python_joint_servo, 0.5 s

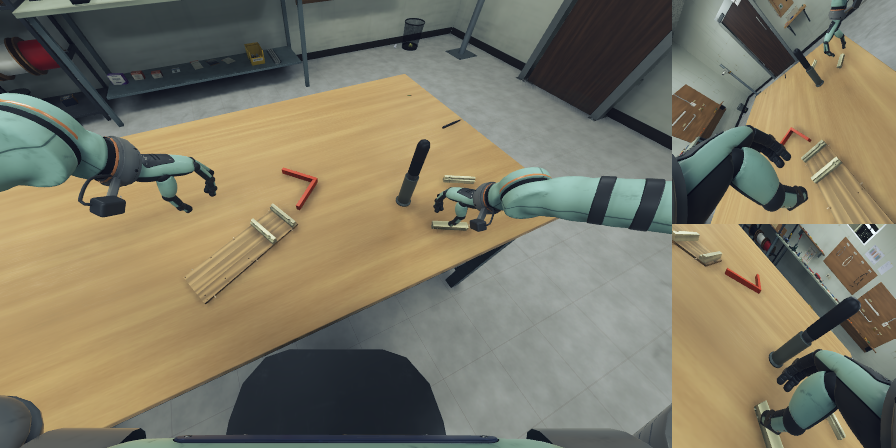R joints 76 83 -92 113 65 -34 54, 495 -280 96, -1 0 -100, 91 41 -1, 36, tips 13 15 104, 18 63 105, 4 64 105. L joints 52 97 -37 132 103 -61 38, 420 253 252, 0 0 -100, -82 57 0, 36, tips 13 -15 105, 17 -64 105, 4 -63 105. Torso joints 230. Base. Head 0 48. Camera 143 0 581, 56 0 -83, 0 -100 0
right.servo_j([1.332, 1.447, -1.608, 1.978, 1.126, -0.592, 0.936])
right.gripper.move(0.036)
right.move_thumb(0.013, 0.015, 0.104)
right.move_index(0.018, 0.063, 0.105)
right.move_middle(0.004, 0.064, 0.105)
left.servo_j([0.902, 1.690, -0.645, 2.308, 1.802, -1.065, 0.667])
left.gripper.move(0.036)
left.move_thumb(0.013, -0.015, 0.105)
left.move_index(0.017, -0.064, 0.105)
left.move_middle(0.004, -0.063, 0.105)
torso.move(0.230)
base.move(0.000, 0.000, 0.000)
head.move(0.001, 0.838)

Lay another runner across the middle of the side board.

right.servo_j([1.240, 1.514, -1.523, 2.012, 0.980, -0.782, 1.384])
right.move_middle(0.004, 0.063, 0.105)
left.servo_j([0.903, 1.689, -0.645, 2.307, 1.802, -1.066, 0.668])
head.move(0.002, 0.838)
